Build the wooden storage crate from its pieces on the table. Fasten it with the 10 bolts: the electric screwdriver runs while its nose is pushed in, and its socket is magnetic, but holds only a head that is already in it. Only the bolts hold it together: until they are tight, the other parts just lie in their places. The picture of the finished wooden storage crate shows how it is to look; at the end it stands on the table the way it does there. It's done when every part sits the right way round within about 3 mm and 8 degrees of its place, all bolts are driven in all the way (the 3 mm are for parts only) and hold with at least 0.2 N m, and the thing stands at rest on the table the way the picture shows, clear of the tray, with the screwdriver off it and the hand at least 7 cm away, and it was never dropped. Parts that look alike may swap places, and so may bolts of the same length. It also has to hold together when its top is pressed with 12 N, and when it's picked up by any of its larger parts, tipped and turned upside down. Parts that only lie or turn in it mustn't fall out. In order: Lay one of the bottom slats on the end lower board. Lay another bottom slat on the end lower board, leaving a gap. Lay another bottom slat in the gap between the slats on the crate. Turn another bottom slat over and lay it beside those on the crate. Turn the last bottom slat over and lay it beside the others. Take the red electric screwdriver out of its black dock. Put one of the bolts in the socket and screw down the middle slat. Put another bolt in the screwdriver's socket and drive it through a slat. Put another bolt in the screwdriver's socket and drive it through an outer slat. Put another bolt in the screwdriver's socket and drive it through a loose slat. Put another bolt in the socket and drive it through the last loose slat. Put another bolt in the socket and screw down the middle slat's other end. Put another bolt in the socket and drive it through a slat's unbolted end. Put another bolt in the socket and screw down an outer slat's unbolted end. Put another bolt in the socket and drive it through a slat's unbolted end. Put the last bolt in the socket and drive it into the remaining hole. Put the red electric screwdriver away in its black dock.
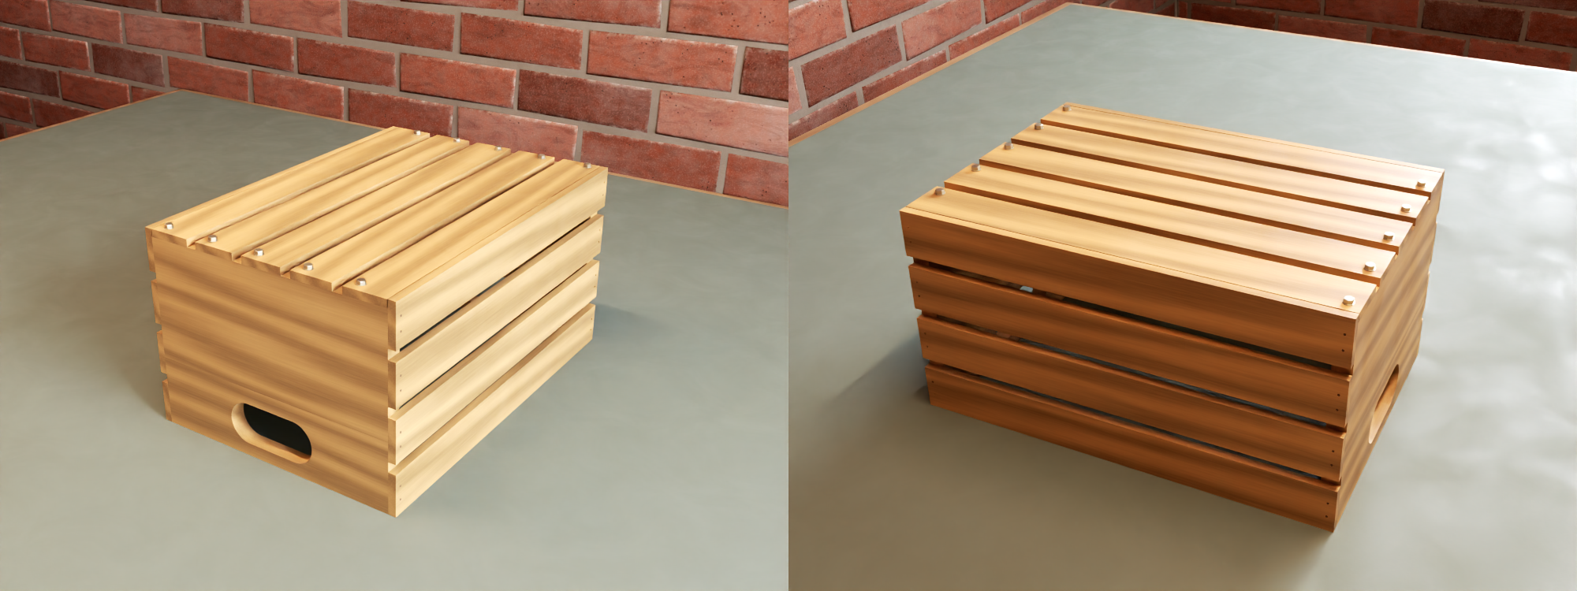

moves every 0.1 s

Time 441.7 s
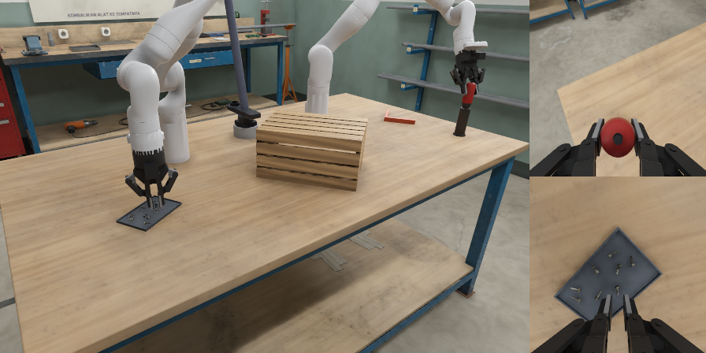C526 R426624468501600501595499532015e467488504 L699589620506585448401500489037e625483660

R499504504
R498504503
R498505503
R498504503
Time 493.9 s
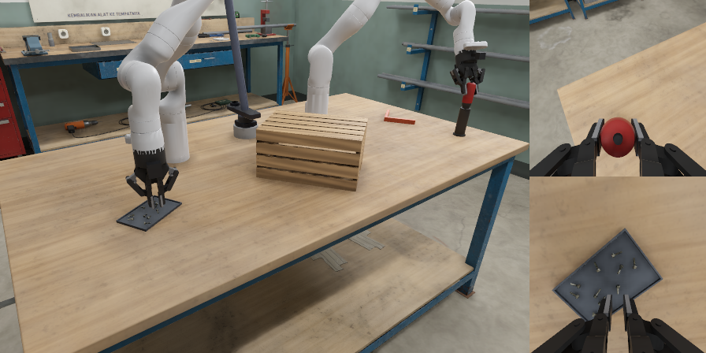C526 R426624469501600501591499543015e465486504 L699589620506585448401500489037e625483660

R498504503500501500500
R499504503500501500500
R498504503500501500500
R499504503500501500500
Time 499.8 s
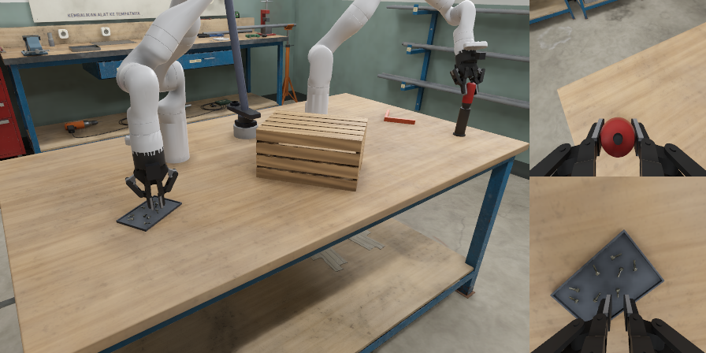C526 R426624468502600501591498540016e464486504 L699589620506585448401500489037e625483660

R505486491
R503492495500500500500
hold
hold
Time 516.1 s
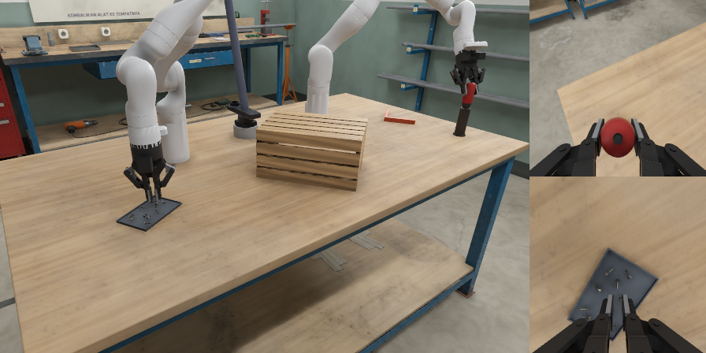C526 R424623474501600501599499510011e466485506 L699589620506585448401500489037e625483660

R500506501500495500500
R501505500500495500500
R501506501500495500500
R500505501500495500500
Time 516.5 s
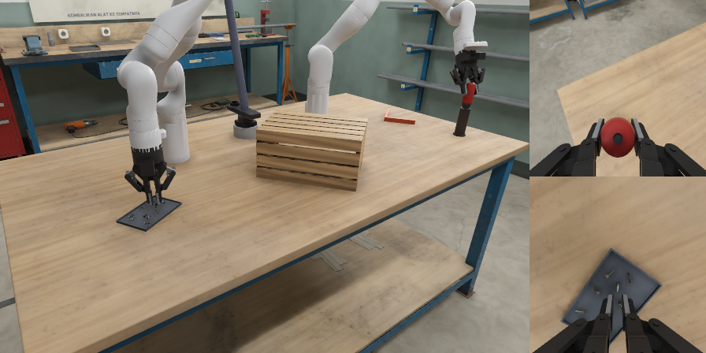C526 R424625475501600501598499518011e465486504 L699589620506585448401500489037e625483660

R500506501500494500500
R500505501500495500500
R501505501
R501505500
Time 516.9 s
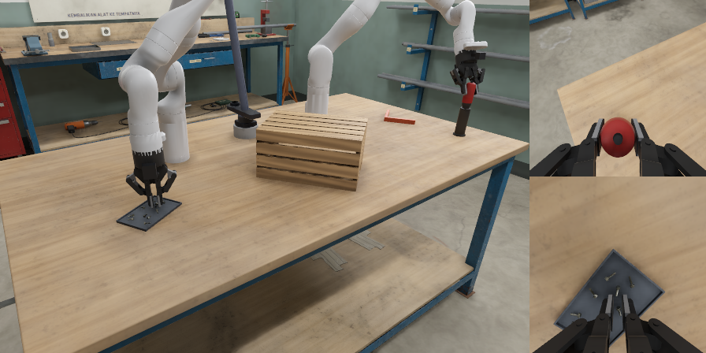C526 R424627475501600501597499523011e464487503 L699589620506585448401500489037e625483660

R500505500
R499505500
R500505500
R500503500
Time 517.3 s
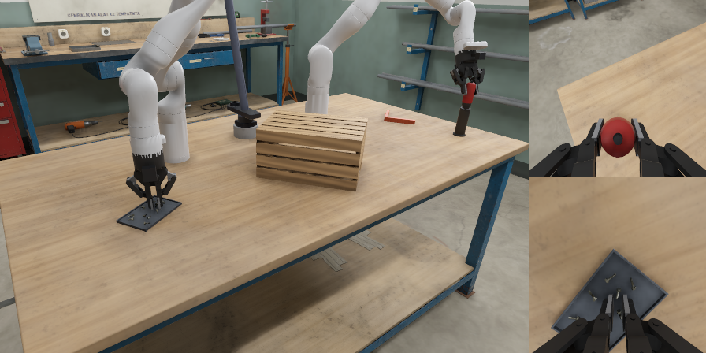C526 R424629475501600501597499523011e464488501 L699589620506585448401500489037e625483660

R500500500
hold
hold
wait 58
R500500500500500500489
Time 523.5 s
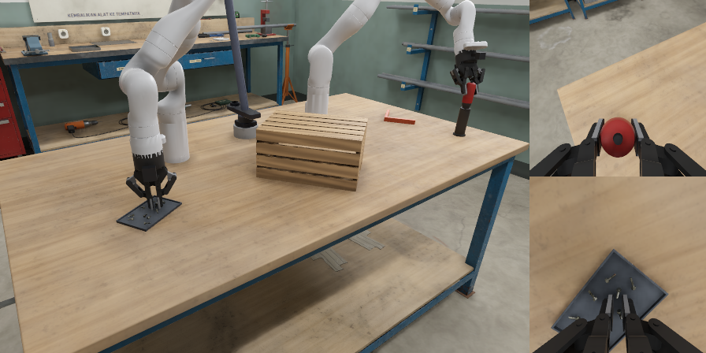C526 R424629475501600501597499523011e464488501 L699589620506585448401500489037e625483660

hold
hold
hold
hold
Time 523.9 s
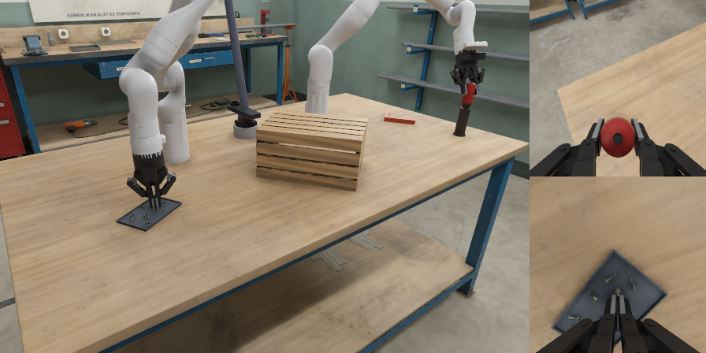C526 R424629475501600501597499523002e464488501 L699589620506585448401500489037e625483660

hold
hold
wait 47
R500500500500500500514
R500500500500500500505
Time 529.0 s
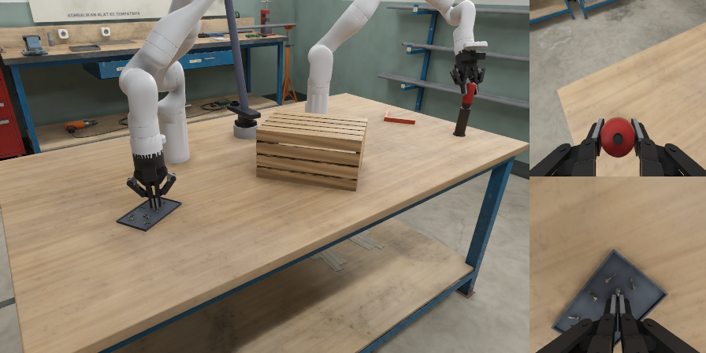C526 R424629475501600501597499523002e464488501 L699589620506585448401500489037e625483660

hold
hold
hold
hold
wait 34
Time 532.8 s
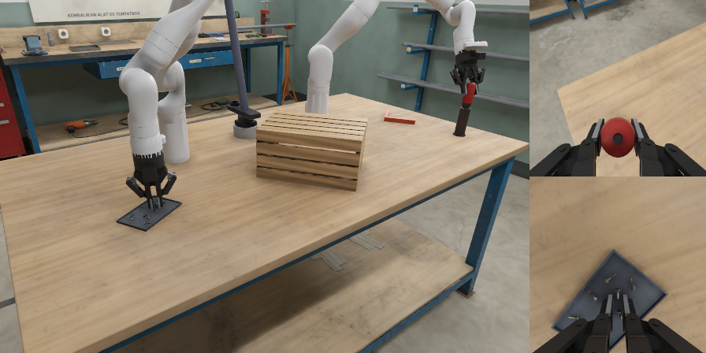C526 R424629475501600501597499523011e464488501 L699589620506585448401500489037e625483660

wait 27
R500500500500500500489
hold
hold
hold
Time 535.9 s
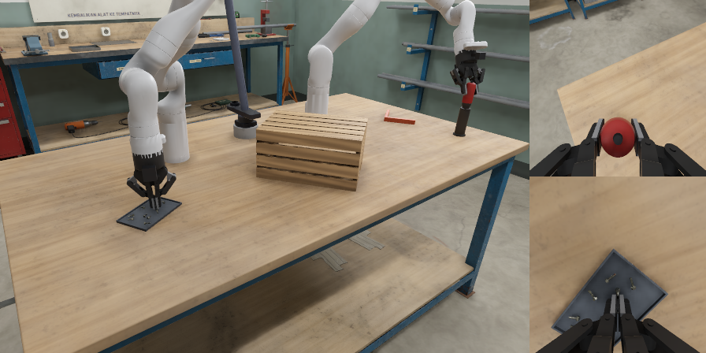C526 R424629475501600501597499523002e464488501 L699589620506585448401500489037e625483660

hold
hold
hold
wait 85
R500498500 L500498500
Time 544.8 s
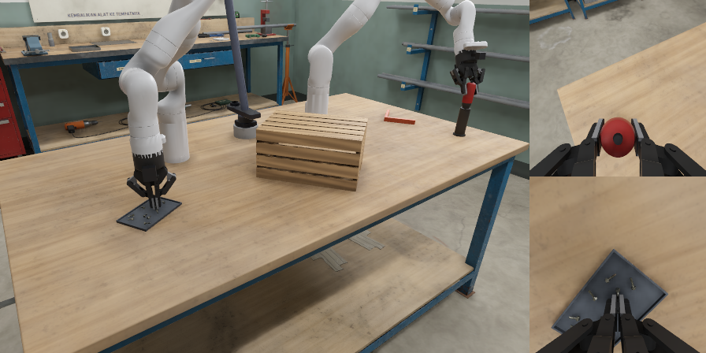C526 R424629475501600501597499523002e464488501 L699589620506585448401500489037e625483660

R501490500 L500489500
R503481500500497499500 L500478500
R507479500501486496500 L501467499
R511482501502475492500 L501462499
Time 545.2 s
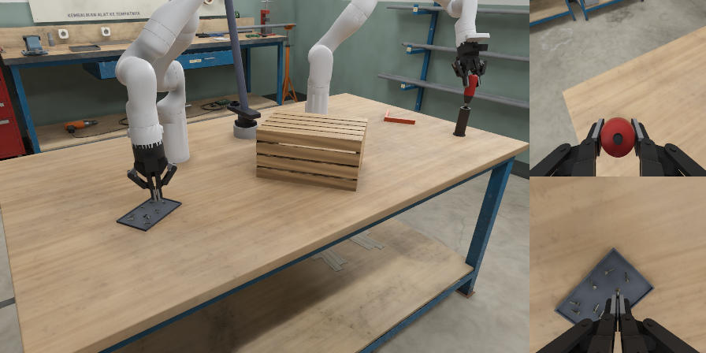C526 R426621475505600502593495537002e462483506 L699580620506585448401500489037e622481660

R512487501501472490500 L500458499
R512491502500473490500 L500455501
R512494503499473490500 L500456501
R511494502498474490500 L499457500
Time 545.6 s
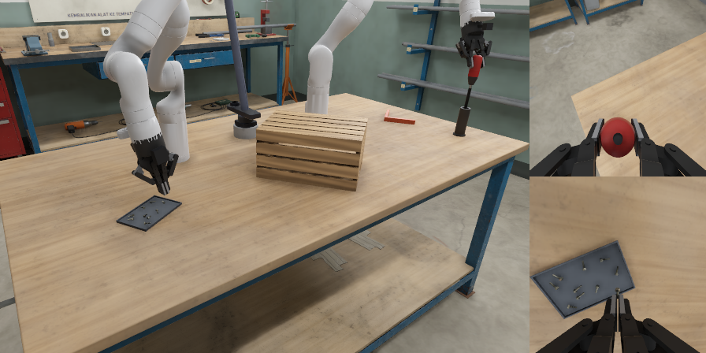C526 R431618476518598506569483571002e451478507 L699561620506585448401500489037e618477659

R512495502498475490500 L487461491500501500500
R512495502498475490500 L472468480500503500500
R513496503497475490500 L462475472499505500500
R513495502495476490500 L460479471500506500500
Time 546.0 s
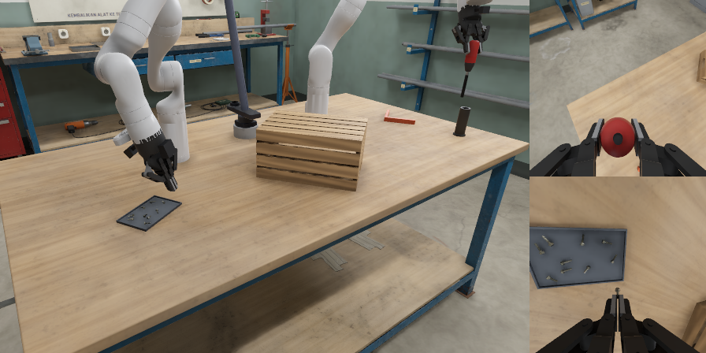C526 R436616477529595510535479591002e443476505 L686548612504585447400500493037e608470656

R513496502495477490500 L459483471500507500500
R513496502494478489500 L457486470500509500500
R513497502494477489500 L456488472500508500500
R513497502493478489500 L455489471500508501500
